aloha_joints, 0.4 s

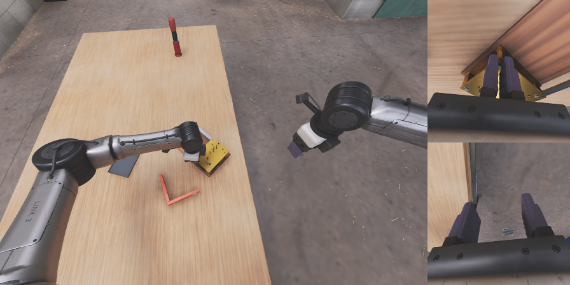R joints 103 55 -103 119 95 -84 -145, 450 -251 271, 0 0 -100, 46 -89 0, 60. L joints 69 27 -94 95 70 -79 -24, 496 90 55, -1 0 -100, 100 -8 -1, 7. Torso joints 333. Base. Head 2 62. Camera 224 2 703, 47 2 -88, 3 -100 0
[1.200, 0.476, -1.637, 1.654, 1.222, -1.372, -0.424, 0.07, 1.789, 0.964, -1.805, 2.077, 1.656, -1.464, -2.525, 0.64, 0.333, 0.000, 0.000, 0.000, 0.035, 1.083]

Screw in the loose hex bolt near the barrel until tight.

[1.280, 0.469, -1.748, 1.656, 1.275, -1.295, -1.347, 0.06, 1.788, 0.964, -1.805, 2.076, 1.656, -1.464, -2.525, 0.64, 0.334, 0.000, 0.000, 0.000, 0.032, 1.082]
